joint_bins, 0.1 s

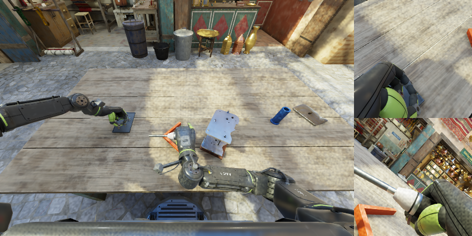R joints 30 24 -79 125 -41 -88 71, 417 -15 92, 63 0 -77, 77 10 63, 0, tips 15 42 122, 21 48 125, 4 45 122, -12 47 122, -27 89 109. L joints 92 60 -117 86 122 -38 -5, 493 278 59, -31 -33 -89, -92 35 18, 0, tips 18 -39 106, 19 -52 108, 7 -45 63, -10 -43 56, -22 -42 51. Torso joints 381. Base. Head 0 50. Camera 99 2 585, 64 0 -77, 0 -100 0

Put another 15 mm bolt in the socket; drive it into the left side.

128 128 128 128 128 128 128 0 128 128 128 128 128 128 128 128 128 128 128 128 128 128 128 129 127 128 130 132 123 139 1 128 128 128 128 128 128 128 128 128 128 128 128 128 128 128 128 128 128 128 128 128
